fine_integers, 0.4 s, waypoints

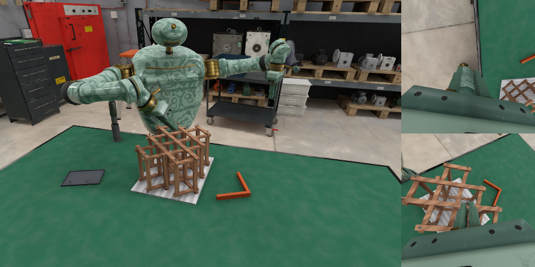R 553 -108 245, -6 65 -76, 84 45 32, 6. L 440 419 274, 0 0 -100, 56 -83 0, 26. Base. Camera 1311 -309 628, -82 33 -47, 37 93 2
55306,-10846,24476,-12332,-23339,-8198,619,44015,41882,27441,-29988,-9272,-54,2634,0,0,0

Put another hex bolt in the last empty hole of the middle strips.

57897,-4343,23476,-14196,-20604,-6900,2,44039,41895,27396,-30073,-9247,-11,2634,-3,0,0
